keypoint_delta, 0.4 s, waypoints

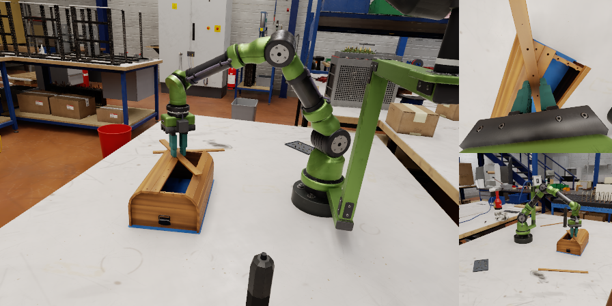R -140 366 899, 1 100 0, 86 -1 51, 20. Camera 493, 2 37 93, 100 -7 0

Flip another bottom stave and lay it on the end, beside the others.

R505485474515499515484500486
